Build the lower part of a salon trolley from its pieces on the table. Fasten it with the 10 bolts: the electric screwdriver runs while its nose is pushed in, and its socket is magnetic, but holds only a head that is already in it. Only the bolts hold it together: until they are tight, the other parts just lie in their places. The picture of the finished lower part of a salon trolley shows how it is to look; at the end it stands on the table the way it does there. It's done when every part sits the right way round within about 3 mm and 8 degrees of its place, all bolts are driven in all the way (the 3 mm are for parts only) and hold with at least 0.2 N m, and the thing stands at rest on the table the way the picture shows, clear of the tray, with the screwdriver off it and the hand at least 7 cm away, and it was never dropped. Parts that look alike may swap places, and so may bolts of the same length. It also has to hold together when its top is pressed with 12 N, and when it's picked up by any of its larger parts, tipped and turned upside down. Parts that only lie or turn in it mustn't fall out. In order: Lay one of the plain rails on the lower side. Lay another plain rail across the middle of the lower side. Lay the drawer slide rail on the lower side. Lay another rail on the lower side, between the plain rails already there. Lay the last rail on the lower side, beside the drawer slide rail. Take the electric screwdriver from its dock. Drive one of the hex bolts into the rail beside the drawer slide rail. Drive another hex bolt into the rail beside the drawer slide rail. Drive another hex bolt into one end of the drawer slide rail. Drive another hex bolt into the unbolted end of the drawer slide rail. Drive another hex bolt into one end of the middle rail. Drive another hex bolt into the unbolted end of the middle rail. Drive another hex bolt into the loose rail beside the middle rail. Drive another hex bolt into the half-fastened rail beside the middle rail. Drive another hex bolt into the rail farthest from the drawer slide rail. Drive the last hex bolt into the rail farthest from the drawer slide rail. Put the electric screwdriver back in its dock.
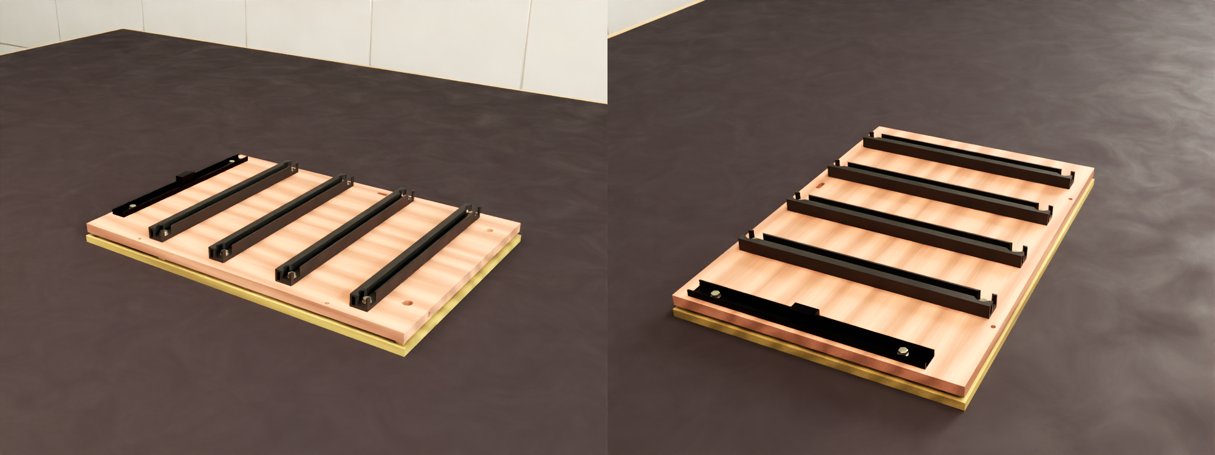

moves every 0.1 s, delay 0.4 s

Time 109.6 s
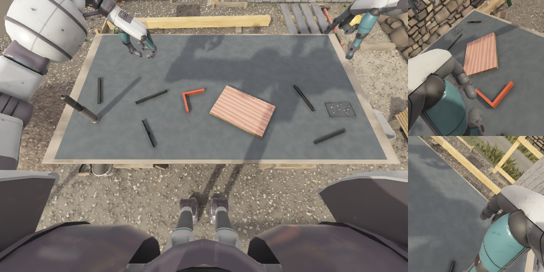C568 R630591386501600500474500596085t522486652i521629653m508554593e663573258 L438613387503600499403503523008t524462633i526422635m509446593e369579299 E500568

L499538504500519501500
L499539504500519501500
L499539503501519501500
L498538502501518501500
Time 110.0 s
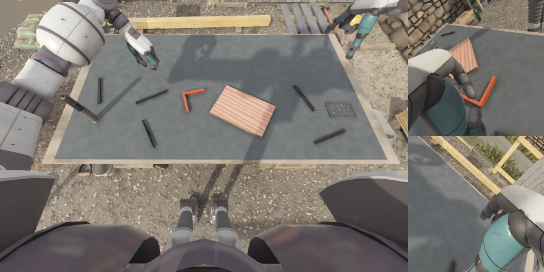C568 R630591386501600500474501596085t522486652i521629653m508554593e663573258 L437626389503600498411504546008t524462633i526422635m509446593e375582304 E500568

L497537502500517501500
L497536503500516501500
L499535503501513501500e519502510
L499533502501509501500
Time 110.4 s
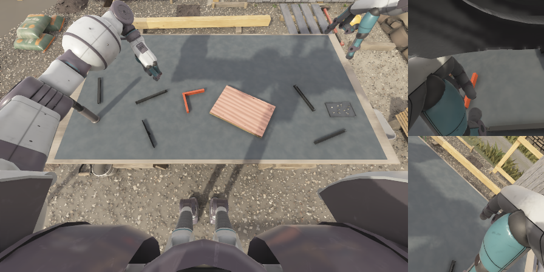C568 R630591386501600500474501596085t522486652i521629653m508554593e663572257 L436643390503600497428504569008t524462633i526421635m509446593e384585310 E500568

L499529501
L501526499500502500500
L500517500
L500510501
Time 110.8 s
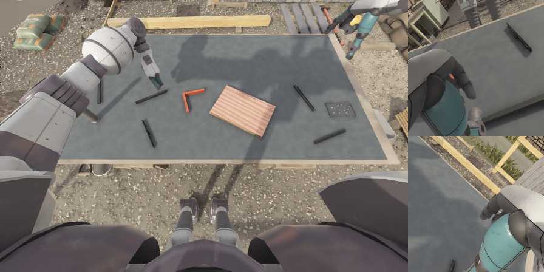C568 R630591386501600500474501596085t522486652i521629653m508554593e663572257 L435661391502600497447504585008t524462633i526421635m509446593e395587315 E500568

L499505500
hold
L500500500
hold
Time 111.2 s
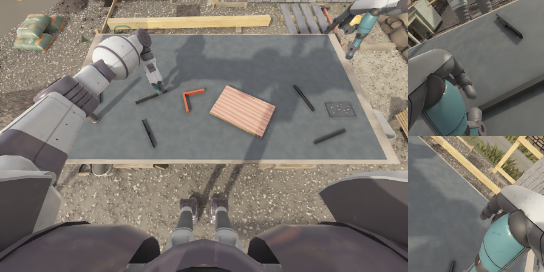C568 R630591386501600500474500596085t522486652i521629653m508554593e663573258 L435670391502600496449504586008t524462633i526421635m509446593e399590316 E500568

hold
hold
hold
hold
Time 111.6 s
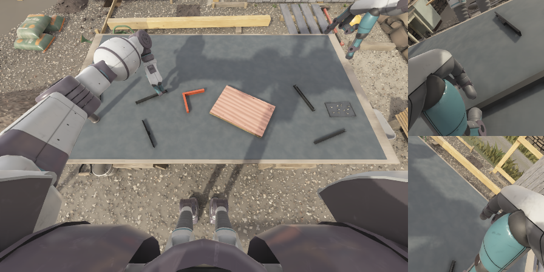C568 R630591386500600500474500596085t522486652i521629653m508554593e663573258 L435671391502600497449504586008t524462633i526421635m509446593e400590316 E500568

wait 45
L501502500
L502504499
L502504499
L502503500
hold
hold
hold
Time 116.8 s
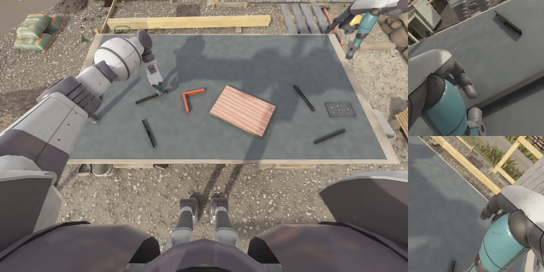C568 R630591386500600500474500596085t522486652i521629653m508554593e663573258 L435672391502600497449504586008t524462633i526421635m509446593e400590316 E500568

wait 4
L500501500501500501500
L500502500
L500504499
L501506499
L501508500
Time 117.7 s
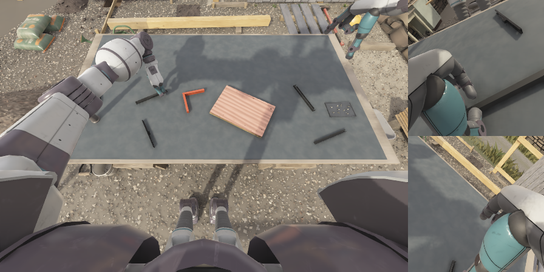C568 R630591386500600500474500596085t522486652i521629653m508554593e663573258 L436673391502600497449504586008t524462633i526421635m509446593e400591316 E500568

L500507500
L500505499500501500500
L500504499
L500503500
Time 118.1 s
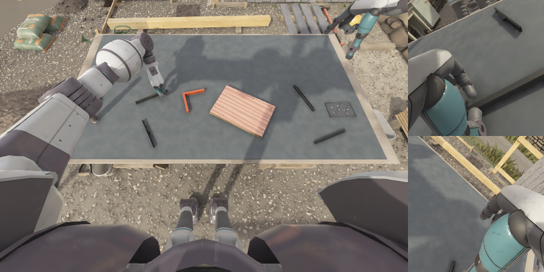C568 R630591386500600500474500596085t522486652i521629653m508554593e663573258 L436675391501600498449503586008t524462633i526421635m509446593e401591316 E500568

L499502500
hold
Lt500497500i500502500
Lt500494500i500505500
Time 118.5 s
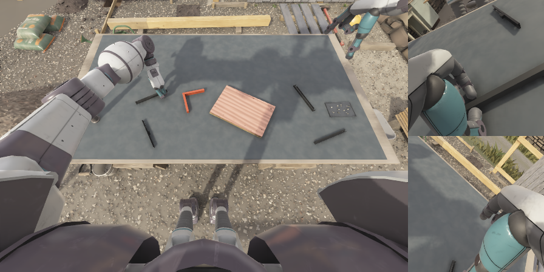C568 R630591386500600500474500596085t522486652i521629653m508554593e663573258 L436677391501600497450503587008t524462633i526421635m509446593e402592316 E500568

hold
Li500505500
Lt500498500i500505500
Lt500498500
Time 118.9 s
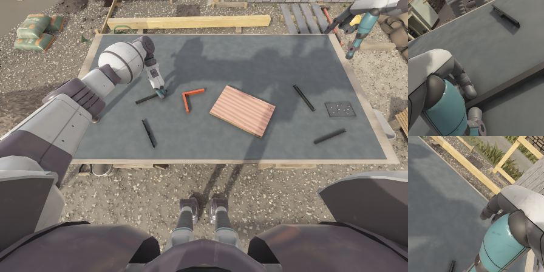C568 R630591386500600500474500596085t522486652i521629653m508554593e663573258 L436677391501600498450503587006t524460633i526422635m509446593e402592316 E500568

Lt500502500i500500499
Lt500500499i500501499m500500499
Lt501497498i501503498m500501496
hold
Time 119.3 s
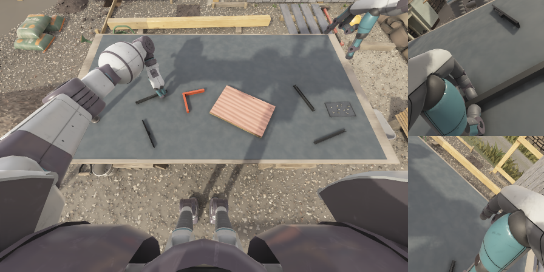C568 R630591386500600500474500596085t522486652i521629653m508554593e663573258 L436677391501600498450503587000t524456633i527429635m509446593e402592316 E500568

Lt501496499i501504499m500500496
Lm500500496
Lm500500496
Lt500496498i500504498m500500496
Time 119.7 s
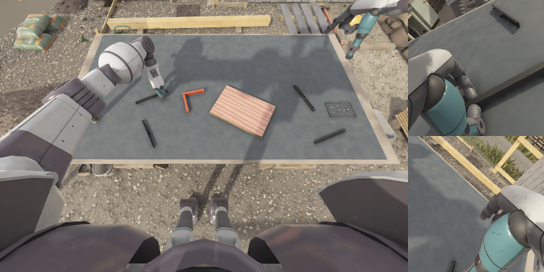C568 R630591386500600500474500596085t522486652i521629653m508554593e663573258 L436677391501600498450503587000t524456632i527429634m509446590e402592316 E500568

Lm500500496
Lm500500496
Lt501496499m500500496
Lm500499497
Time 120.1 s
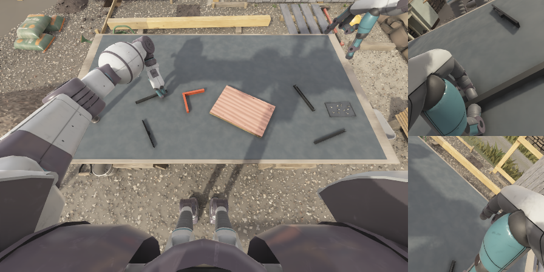C568 R630591386500600500474500596085t522486652i521629653m508554593e663573258 L436677391501600498450503587000t524455633i527430635m509447585e402592316 E500568

hold
Lm500498499
hold
hold
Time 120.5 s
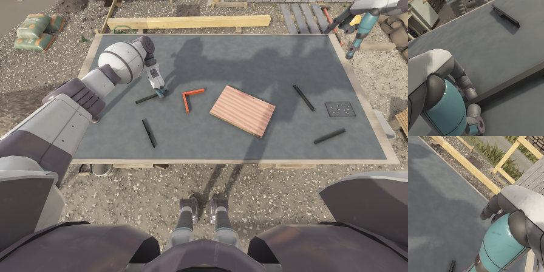C568 R630591386500600500474500596085t522486652i521629653m508554593e663573258 L436677391501600498450503587000t524455633i527430635m509446580e402592316 E500568

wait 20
Rt500503501i500490502
R499500500500500501500t500506501i500487502 L500498501
R497500500500501501500t500509501i500486501 L500495501
R495500500500502502500t500510500i500489500 L500490500
R493500500500502502500t500510500i500490500 L500486500
R492499500499502502500t500510500i500490497 L500484500
R491499499499502503500t500510500i501489491 L501484500
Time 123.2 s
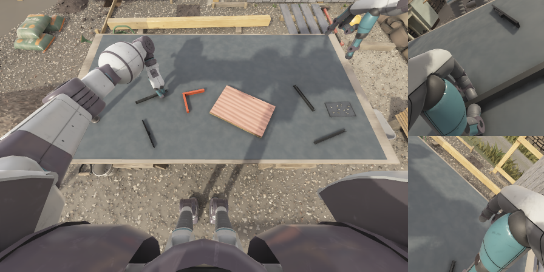C568 R630591386500600500474500596078t522489653i522620654m508554593e663573258 L436677391501600498450503587000t524455633i527429635m509444579e402592316 E500568

R491500499500502503500t500510499i502490486 L502485500500499499500
R492500498500502503500t500510495i502491485 L504483500500498498500e491494499
R492500498499503503500t501511488i502492490 L507480500501498497500
R492500499499503503500t502511482i502491495 L510478500502497495500
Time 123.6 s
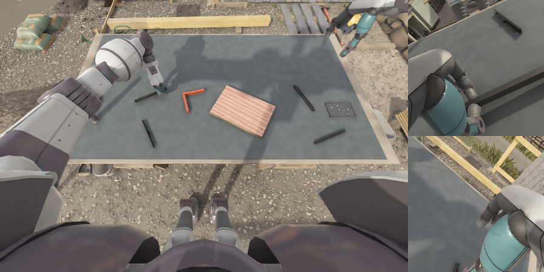C568 R627591386497600499477500597055t522504653i522603653m508554593e662574258 L436671391501600498450502587000t524455633i527429635m509444579e399590316 E500568

R492501499500503503500t502509486i502490499 L512477498503495494500
R492500498500502502500t501508492i501490500 L514476497504494493500
R491500497499502502500t500509497i500495500 L514474497504494492500
R491500498499503503500t500508499i500496500 L514475498503494491500
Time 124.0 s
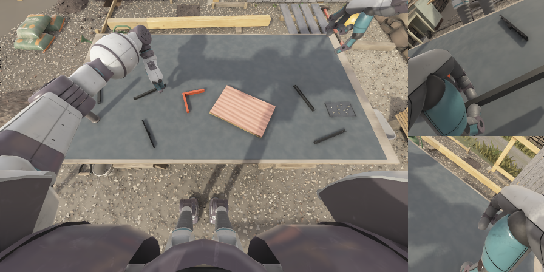C568 R623591386492600499481500598034t523518645i525590636m508554593e661575258 L438663391504600499448503585000t524455633i527429635m509444579e394589314 E500568

R492500499500503503500t500506500 L515476499503494492500
R492500499500502503500t500507500 L516478499504494492500
R491499499499502503500t500502500 L516478499504494491500
R491499499499502503500t500502500 L515479499504493491500e488502489
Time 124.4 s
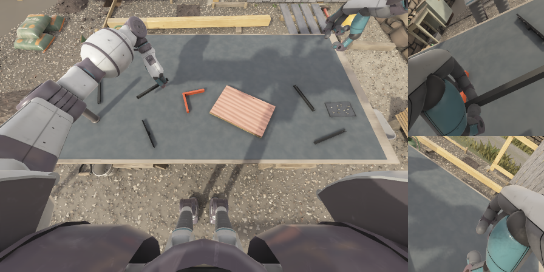C568 R619591385488599498484500599017t524530633i526580635m508554593e661576258 L445652391514599506441503581000t524455633i527429635m509444579e388589309 E500568

R491499499499503503500t500498500 L515480498504493491500
R489500499499503503500t500501499i500497499m500500499 L516479498504494491500
R484501498499505505500t501504498i501495498m500499496 L516482497504494492500
R478502497499507507500t501506498i501494498 L516483497505494492500
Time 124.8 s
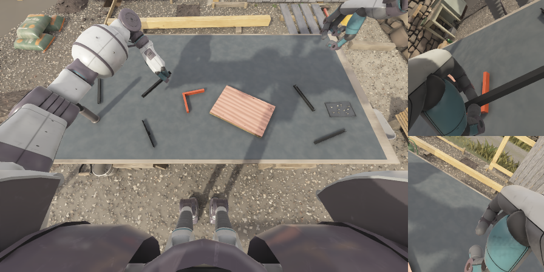C568 R616591384484599498487500599010t524536634i526578636m508554593e661577258 L451643390523597512435506576000t524455633i527429635m509444579e384591306 E500568

R470503496499509510500t500501501i500502501m500500501 L517483498505494491500
R463504496498510512500 L517484498504494491500
R459506495498511513500 L517483498504494491500
R457506495497512514500 L517483499504494492500
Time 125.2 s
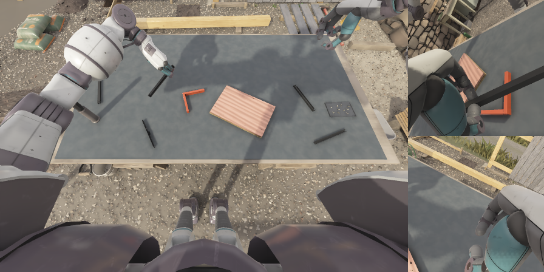C568 R609590384477597498494501600006t524538632i527575634m508554591e659580258 L459634390533592522428509569000t524455633i527430635m509444579e379593299 E500568

R457506494497513514500 L517482499504493492500
R457506494498513514500 L517483498505493491500
R457508492498512514500 L517484497505494491500e496508488
R457508492498512514500 L518486497505494492500
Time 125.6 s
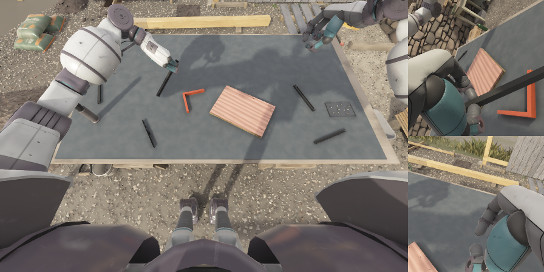C568 R593592382461592500509504599007t524538633i527578635m508554592e655589259 L467626389541586531424514563000t524455633i527430635m509444579e378596295 E500568

R458509494497512514500 L518486498504494492500
R457510495497512514500 L517489498504494491500
R456510495498512513500 L516488500505494491500
R455510494498512513500 L516489499505494492500
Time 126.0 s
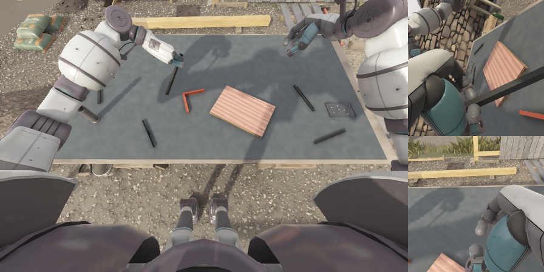C568 R574595379443582506527511596007t524538633i527578636m508554593e647600259 L474619389547578540420519557000t524455633i527430635m509444579e376599290 E500568

R454511493498512514500 L516489498505494492500
R454512492498512514500 L517490497504494491500
R455513491498513514500 L518491497504494491500
R456514492497513513500 L518491497505493492500
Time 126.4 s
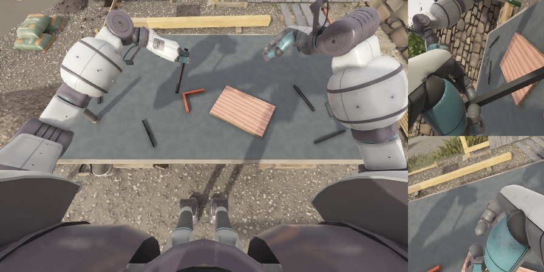C568 R555598377429569515540521589007t524538633i527578636m508554593e634614259 L482613389552570550417525550000t524455633i527430635m509444579e378605286 E500568

R457515494497512513500 L517493497505493492500e505513488
R457515496498510512500 L517493498505494492500
R459515498499509510500 L517495498505494492500
R464514500499506507500 L517495499504494492500
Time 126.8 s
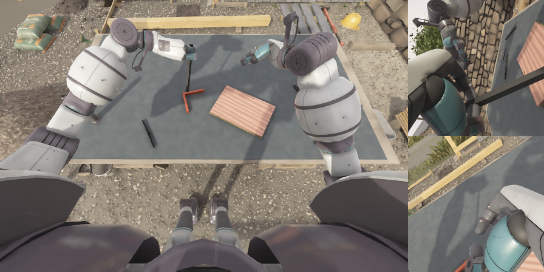C568 R535603374420554527550534579007t524538633i527578636m508554593e615630256 L489608389554560558416532544000t524455633i527430635m509444579e380611281 E500568

R472512504499504503500 L515496499504494493500
R480509507500502501500 L512496500503495494500
R487506506 L508497499502497496500
R493503503 L505497499502499498500
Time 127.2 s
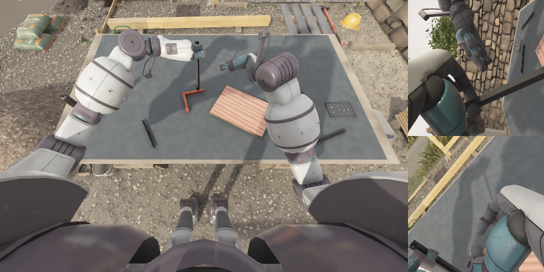C568 R517608373417542537555545571007t524538633i527578636m508554593e595641251 L497605388554550567416539539000t524455633i527430635m509444579e384617277 E500568

hold
hold
hold
hold
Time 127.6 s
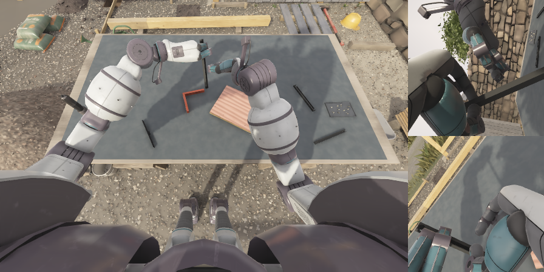C568 R509611375417540539555546569007t524538633i527578636m508554593e588642252 L501603388554544572417543535000t524455633i527430635m509444579e387620274 E500568

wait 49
R499501501500499500500
R497502503501499501500
R494504506503498501500
R492506507503497501500 Lt500496498
